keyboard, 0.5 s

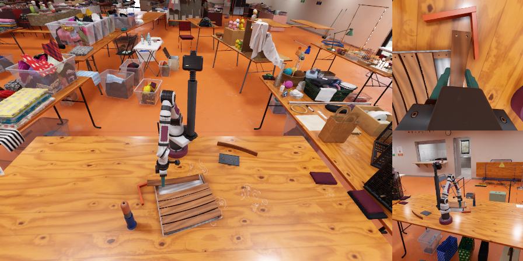R -154 916 655, -7 100 0, -20 -1 98, 37. Camera 979, 3 62 78, 100 -5 0

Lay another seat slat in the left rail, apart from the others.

> d38 f15 s6 q3 x37
